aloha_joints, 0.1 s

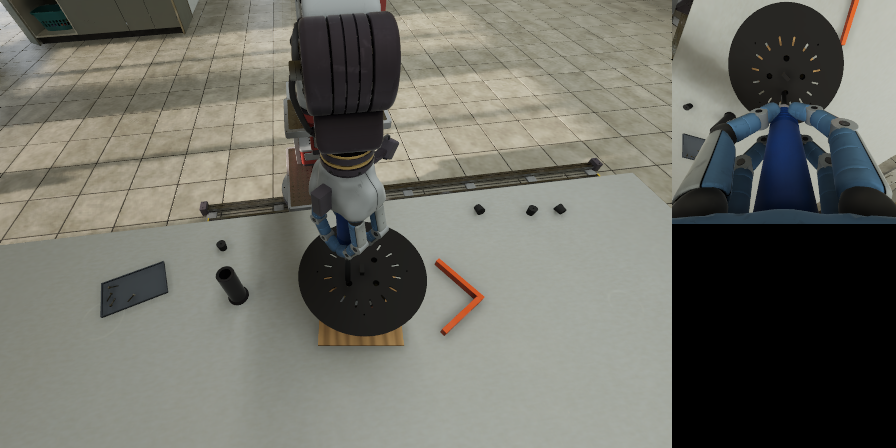R joints 1 40 63 0 77 -41, 973 -16 300, 0 0 -100, 76 64 0, 8, tips 19 -11 145, 18 13 145, -18 6 145, -18 -6 146. Torso joints 380. Base. Camera 1235 -56 672, -62 6 -78, 13 99 -3
[0.023, 0.698, 1.103, -0.003, 1.337, -0.723, 0.06, 0.019, -0.011, 0.145, 0.018, 0.013, 0.145, -0.018, 0.006, 0.145, -0.018, -0.006, 0.146, 0.380, 0.000, 0.000, 0.000]

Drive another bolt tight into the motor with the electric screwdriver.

[0.025, 0.708, 1.091, -0.002, 1.338, -0.724, 0.00, 0.017, 0.006, 0.136, 0.023, -0.015, 0.129, -0.013, -0.012, 0.135, -0.013, 0.015, 0.134, 0.380, 0.000, 0.000, 0.000]
